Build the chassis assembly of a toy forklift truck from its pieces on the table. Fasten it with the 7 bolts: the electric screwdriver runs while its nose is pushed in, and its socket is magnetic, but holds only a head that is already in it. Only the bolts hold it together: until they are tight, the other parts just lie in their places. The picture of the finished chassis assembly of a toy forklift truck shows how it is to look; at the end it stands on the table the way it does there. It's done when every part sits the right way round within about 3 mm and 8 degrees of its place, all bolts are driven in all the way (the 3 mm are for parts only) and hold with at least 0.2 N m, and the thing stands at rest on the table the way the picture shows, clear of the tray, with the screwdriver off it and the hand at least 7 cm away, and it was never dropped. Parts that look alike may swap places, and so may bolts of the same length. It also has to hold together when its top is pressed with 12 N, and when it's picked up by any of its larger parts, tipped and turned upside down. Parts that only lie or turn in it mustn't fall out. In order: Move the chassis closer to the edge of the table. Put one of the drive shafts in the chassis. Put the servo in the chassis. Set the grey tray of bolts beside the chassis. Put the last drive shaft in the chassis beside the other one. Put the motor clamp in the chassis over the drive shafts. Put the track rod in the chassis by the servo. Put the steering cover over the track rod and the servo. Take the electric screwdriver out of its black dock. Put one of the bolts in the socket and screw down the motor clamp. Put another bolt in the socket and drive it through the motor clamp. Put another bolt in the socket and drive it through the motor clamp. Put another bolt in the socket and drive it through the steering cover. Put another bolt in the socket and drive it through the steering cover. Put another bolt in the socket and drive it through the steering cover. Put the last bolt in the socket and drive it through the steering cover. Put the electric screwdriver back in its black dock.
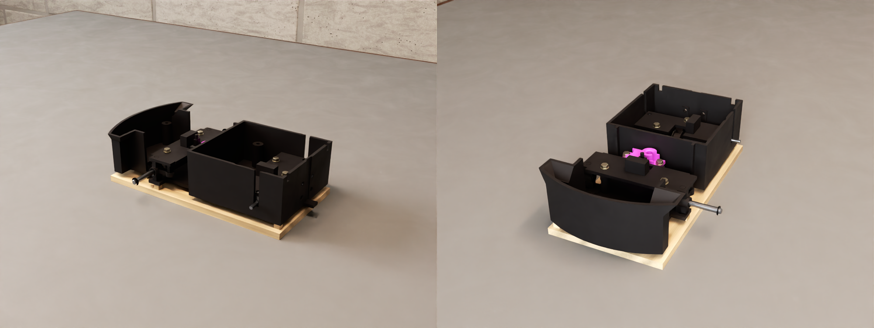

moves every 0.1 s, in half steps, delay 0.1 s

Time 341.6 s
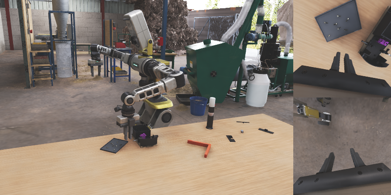C516 R400597732500600500427500432050e420557799 L483641543501600501570499572014e543566576

L550500465498430500500
L549500463498430500500
L549500463500430500500
L548500465500430500500
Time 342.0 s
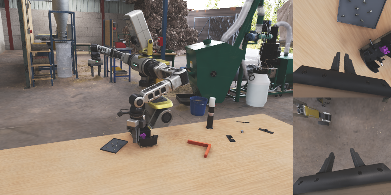C516 R400597732500600500427500432050e420557799 L494641535500600501523499597014e547563578

L546500468500434500500
L543500470500442500500
L532498477500454500500
L521498485500468498500e504506501
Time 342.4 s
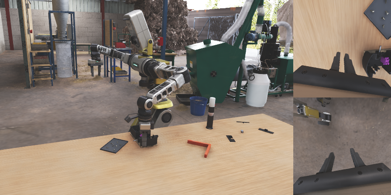C516 R400597732500600500427500432050e420557799 L502641529500600501483499598014e549562578

L510500492500484498500
L503500497500496500500
hold
hold
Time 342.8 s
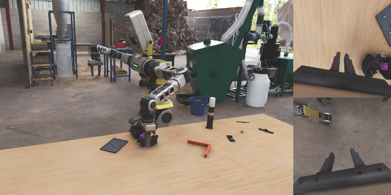C516 R400597732500600500427500432050e420558799 L504641528500600501472500596014e549563579

hold
R500500498 L502500500 B500500503
R499500494500498500500 L510500500500498500500 B500500510
R497500484500496500500 L525500501500496500500 B500500520
R495500475500494500500 L539500502500494500500 B500500530
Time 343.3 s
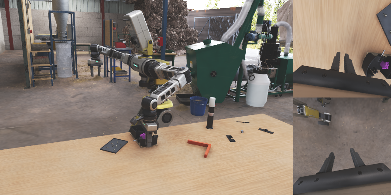C516 R399597729500600500429500430050e416557795 L510641528500600501469500595014e554562581

R493500469500492500500 L547500502500492500500 B500500538
R494500471500492500500 L548500504500492500500 B500500546
R496500472500492500500 L546500506500492500500 B500500554
R498500472500492500500 L542500507500492500500 B500500561
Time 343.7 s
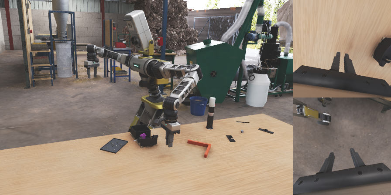C516 R396597709500600501443501418050e400556776 L541641531501600501452500588014e574558592

R500500473500494500500 L539500510500494500500e518496517 B500500567
R501500477500494500500 L535500511500494500500 B500500571
R503500483 L529500510 B500500575
R503500485498496500500 L522500510500496500500 B500500578
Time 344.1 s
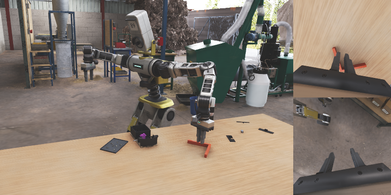C516 R398597680500600501466501406050e386555746 L584641546500600501431500573014e599557613

R503500487 L516500509 B500500579
R502500491500498500500 L512500508500498500500 B500500580
L505500505 B500500579
B500500577
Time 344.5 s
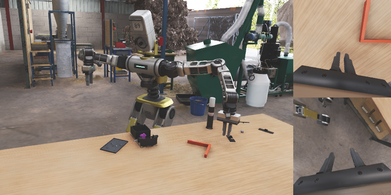C516 R409597649500600501495501400050e379555713 L626641575500600500413500550014e618556640

R499500504 L495500497 B500500574
R495500507 L490500492500502500500 B500500571
R494500509500502500500 L487500486 B500500565
R490500512500504500500 L486500481500504500500 B500500559
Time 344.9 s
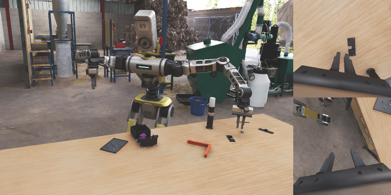C516 R421597631500600501516501401050e379556687 L649641602500600500405500531014e628556664

R487500515498506500500 L484500475500506500500 B500500552
R485500515498506500500 L482500471500506500500 B500500545
R483500518500506500500 L479500468500506500500 B500500536
R482500520500508500500 L478500464500506500500 B500500527
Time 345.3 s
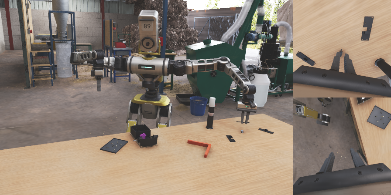C516 R428597623500600500525500403050e380556674 L658641616500600500402500522014e633558678

R478500521500508500500e490498529 L477500460502508500500 B500500518
R478500521500508500500 L477500458500508500500e500516473 B500500509
R478500521500508500500e490502529 L475500458500508500500
R482500520502506500500 L478498464500508500500e500518480
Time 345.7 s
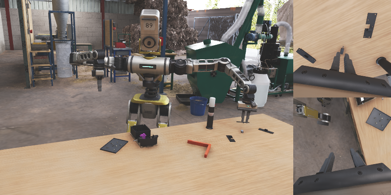C516 R427597624500600500523500403050e378557676 L657641614499600501403499523014e633561676

R488500513500504500500e496498517 L485498477
R495502507 L493502487
R498498502500502500500
hold
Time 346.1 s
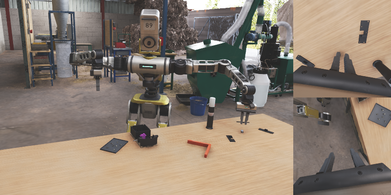C516 R425597627500600500520500402050e378557679 L654641609499600501403499526014e633562674

R500500498 L500500502
hold
hold
hold
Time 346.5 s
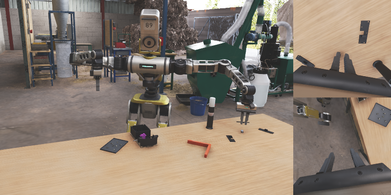C516 R425597626500600501520501402050e378557678 L654641610499600501403499526014e633562674

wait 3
L503510503
L506528511500498500500
L509538514
L509536514500498500500
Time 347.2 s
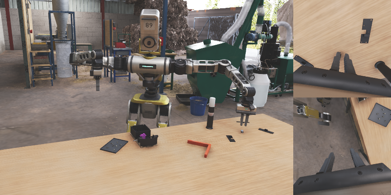C516 R425597626500600501520500402050e378557678 L655646612500600501403499525014e633562673

L504524511
L503510505
hold
hold
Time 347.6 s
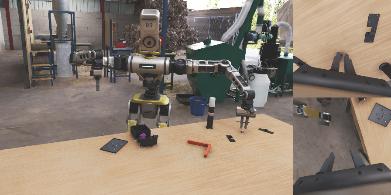C516 R425597626500600500520500402050e378557678 L656649613499600501403499524014e633562673

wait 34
L500502500
L500514502500500498500
L500528502498502498500
L500534502
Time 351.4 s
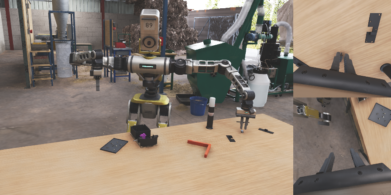C516 R425597626500600500520500402050e378557678 L656653613500600500403500525014e633563672

L500534502
L500530502500500498500
L500522500
L500510500
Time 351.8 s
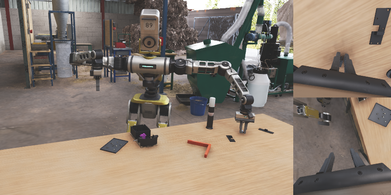C516 R425597626500600500520500402050e378557678 L656659613501600499403501525014e633565670

L500504500500500500486
hold
hold
hold
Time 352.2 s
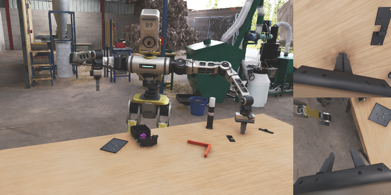C516 R425597626500600500520500402050e378557678 L656659614501600499403501525002e633565670

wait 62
L500494500
L500474500
L500452500
L500438500500502500500
L500432498
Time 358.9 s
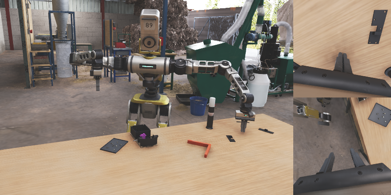C516 R425597626500600501520501402050e378557678 L656650614501600499403501526002e633562674

L498428498500504500500
L494426499500506500500
L489426498500506500500
L484424499500510502500
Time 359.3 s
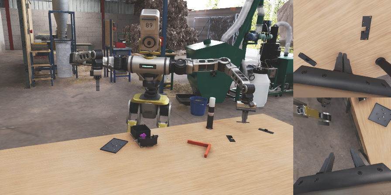C516 R425597626500600501520501402050e378557678 L655634613501600499404501529002e633557679

L478422501500516502500
L472420502502522500500e498494521
L459422501502532500500
L446432497500542500500
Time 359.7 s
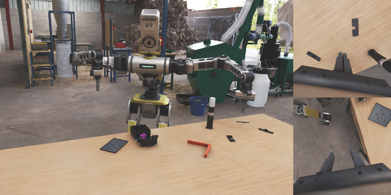C516 R425597626500600501520501402050e378558678 L648616613501600499411501546002e633555684

L429452495500554500500
L417472493502564502500
L410488493502568502500
L409498493500570500500
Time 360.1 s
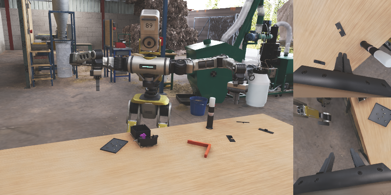C516 R425597626500600500520500402050e378558678 L633609612501600500436501577002e633555684

L409504495500570500500
L407506493502570502500
L406502491502572502500
L407500493500572500500
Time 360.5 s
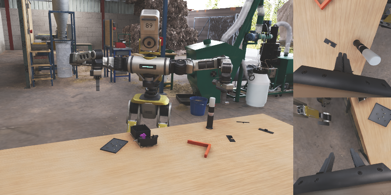C516 R425597626500600501520501402050e378558678 L613609611500600500484500599002e633557679

L407498495500570500500
L409500493500570502500
L409500493500570502500
L407500493500570500500e487532429
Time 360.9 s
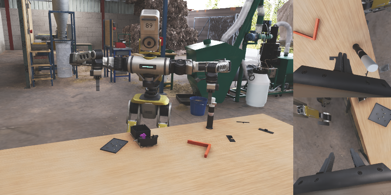C516 R425597626500600501520501402050e378558678 L592609609500600500538500592002e632564667

L409500493500570500500
L410500493500570500500e473530422
L409500495500570500500
L409498493500570500500e458526417
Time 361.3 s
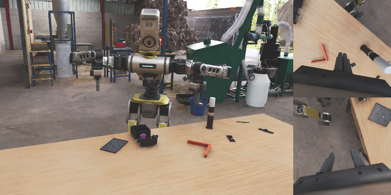C516 R425597626500600501520501402050e378556679 L572609608500600500581500559002e626571649

L411500495500570500500
L411500496500570502500
L411502496500570502500e446500428
L411502495500570500500e442480431
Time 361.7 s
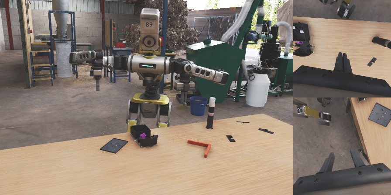C516 R425597626500600501520501402050e378557678 L552609607500600500600500509002e615574632

L409498493500570500500e435474434
L405498494500570502500e427478438
L407502493498570502500e425484445
L409504493498568500500e424482451
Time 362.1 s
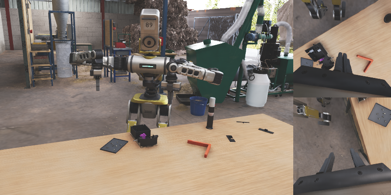C516 R425597626500600501520501402050e378558678 L530610605500600500587500450002e599570618

L413514494498568500500
L420530497500564502500
L430554499500554502500
L445572500498542500500
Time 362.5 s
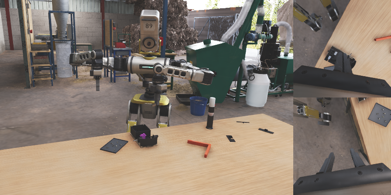C516 R425597626500600500520500402050e378558678 L514614604500600501558500419002e583571610

L461580500498530500500
L475580499500518502500
L487578499500510502500
L496572499498506500500e497528507
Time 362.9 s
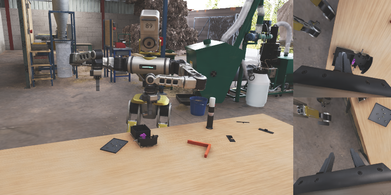C516 R425597626500600500520500402050e378558678 L506632604500600500541500409002e578580610

L500558498
L500540500
L500520502
L500504500
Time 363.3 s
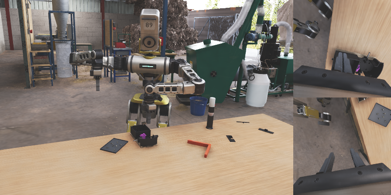C516 R425597626500600501520501402050e378557678 L506643604500600500539500408002e577583611

hold
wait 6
L500500500500502500500
hold
hold
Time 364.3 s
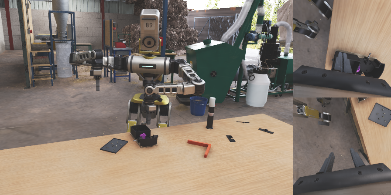C516 R425597626500600501520500402050e378557678 L506643604500600500538500408002e577584611

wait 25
L498508500
L498520498502498502500
L498524498505498503500
L500518500507500503500
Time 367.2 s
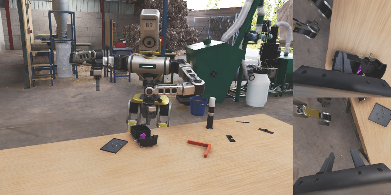C516 R425597626500600501520501402050e378557678 L505646604499600501539502408002e577585611

L500514500509502504500
L500512500511500506500
L502512500511500506500
L500510500511500504500
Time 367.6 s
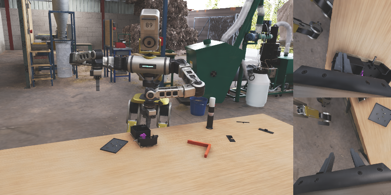C516 R425597626500600500520500402050e378557678 L505649604496600508539509408002e578587612

L500510500511500504500
L500510502509500504500
L500508500507500503500
L500506500
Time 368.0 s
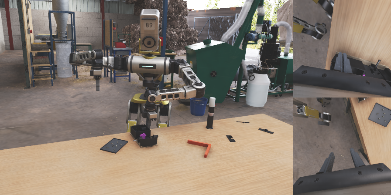C516 R425597626500600500520500402050e378557678 L505651604493598516538517409002e579589613

L500504500498500500500
L500504500493500497500
L500502498487500495500
L500502500482500494500
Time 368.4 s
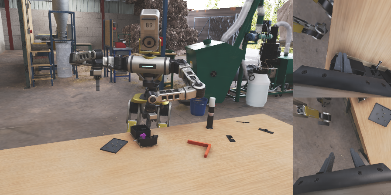C516 R425597626500600500520500402050e378557678 L505652604494599513538515409002e578589613

L500500500482500494500
L500500500484500493500
L500500500491500496500
hold
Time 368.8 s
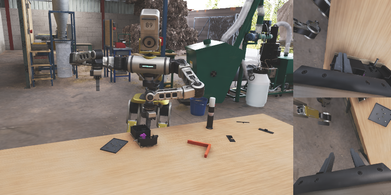C516 R425597626500600501520501402050e378557678 L505652604499600501539501408002e577588612

hold
hold
Le501516506
hold
hold
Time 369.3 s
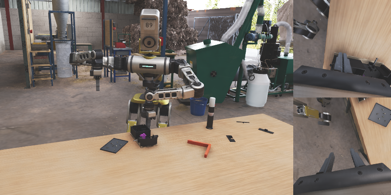C516 R425597626500600501520501402050e378557678 L505653604499600501539501408002e577590613

hold
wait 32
L502502500
L502504500
L500508500
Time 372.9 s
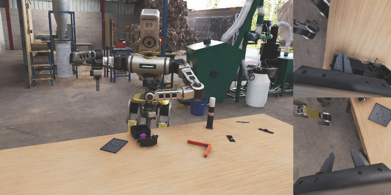C516 R425597626500600500520500402050e378557678 L506653604499600501539501408002e577590613

L500508500
hold
L500502500498500500514
L500500500498500500512
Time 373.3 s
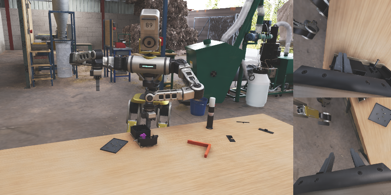C516 R425597626500600500520500402050e378557678 L506654604499600500539500408004e577591613

hold
L500500500
hold
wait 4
Le498510502
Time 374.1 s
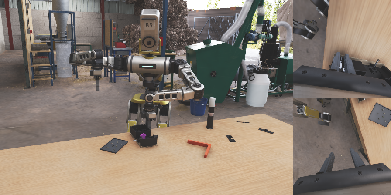C516 R425597626500600500520500402050e378557678 L506654604499600500539500408014e577591613

hold
hold
hold
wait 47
L500496500
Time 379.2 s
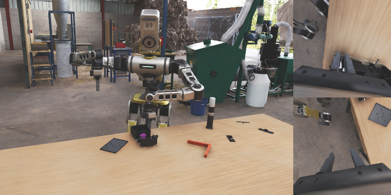C516 R425597626500600500520500402050e378557678 L506654604499600500539500408014e577592614

L500482500
L500464500
L500446500
L500434500
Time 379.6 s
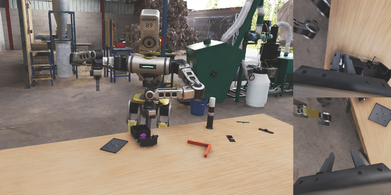C516 R425597626500600501520500402050e378557678 L505645604499600500539500408014e578589613

L502430500502498498500
L506432501502496498500
L510430500500494500500
L514428499500492500500
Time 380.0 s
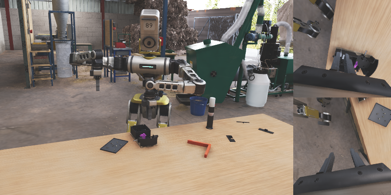C516 R425597626500600501520501402050e378557678 L507631604499600500541500409014e579582611

L520426498500486500500
L532428495502480500500
L548434496502472500500e543456509
L563444497500462500508e559450516
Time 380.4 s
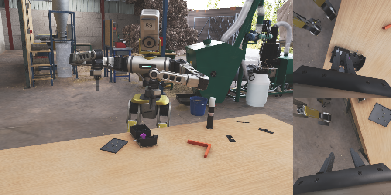C516 R425597626500600501520500402050e378557678 L516614603499600500558500418015e585574611

L577460498500450500500
L589476497502444500500
L599488495502440500500
L604500496502438500500
